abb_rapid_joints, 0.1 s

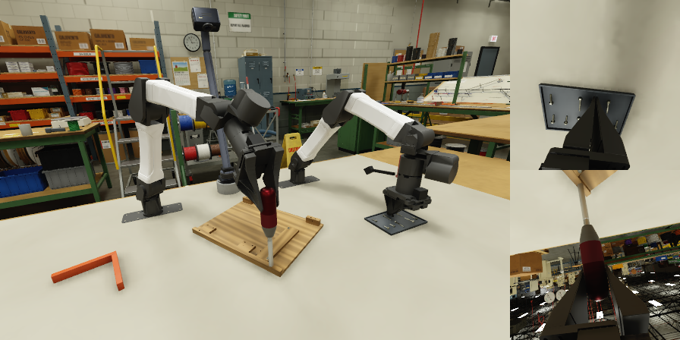R joints 37 16 89 23 114 20, 496 -45 935, 82 10 -57, -10 99 3, 35. L joints -13 40 75 65 90 -18, 440 400 775, -1 0 -100, 8 100 0, 1. Camera 891 -222 1161, -88 34 -33, 38 93 -5
T_ROB_R: MoveAbsJ [36.6,15.6,89.4,23.4,113.9,19.8], vmax, fine, tool0;
T_ROB_R: g_MoveTo 34.9;
T_ROB_L: MoveAbsJ [-12.8,39.7,75.2,65.3,90.2,-17.6], vmax, fine, tool0;
T_ROB_L: g_MoveTo 1.4;

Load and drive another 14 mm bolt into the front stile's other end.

T_ROB_R: MoveAbsJ [34.7,15.3,89.4,23.7,110.5,20.2], vmax, fine, tool0;
T_ROB_R: g_MoveTo 24.9;
T_ROB_L: g_MoveTo 0.0;
